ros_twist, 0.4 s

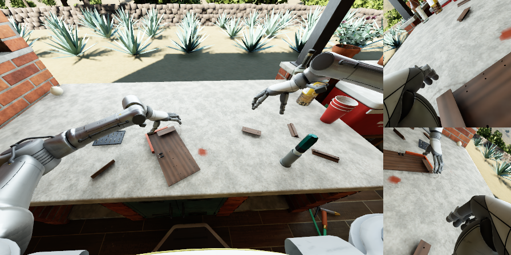R 606 -390 177, -3 0 -100, 47 89 -1, 104, tips 9 -10 133, 25 112 135, 6 113 135, -11 113 131. L 634 123 24, 1 -1 -100, -46 89 -2, 104, tips 6 39 115, 25 -142 112, 7 -143 112, -11 -143 108. Base. Camera 136 -4 558, 69 -3 -72, -4 -100 0

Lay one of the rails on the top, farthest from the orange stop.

right_twist: {linear: {x: 0.020, y: 0.038, z: 0.015}, angular: {x: 0.02, y: -0.07, z: 0.12}}
right_gripper: {position: 0.104}
right_thumb: {thumb_x: 0.000, thumb_y: 0.000, thumb_z: 0.000}
right_index: {index_x: 0.000, index_y: 0.000, index_z: 0.000}
right_middle: {middle_x: 0.000, middle_y: 0.000, middle_z: 0.000}
right_ring: {ring_x: 0.000, ring_y: 0.000, ring_z: 0.000}
left_twist: {linear: {x: 0.000, y: 0.000, z: 0.000}, angular: {x: 0.00, y: 0.00, z: 0.00}}
left_gripper: {position: 0.104}
left_thumb: {thumb_x: 0.000, thumb_y: 0.000, thumb_z: 0.000}
left_index: {index_x: 0.000, index_y: 0.000, index_z: 0.000}
left_middle: {middle_x: 0.000, middle_y: 0.000, middle_z: 0.000}
left_ring: {ring_x: 0.000, ring_y: 0.000, ring_z: 0.000}
cmd_vel: {linear: {x: 0.000, y: 0.000}, angular: {z: 0.000}}
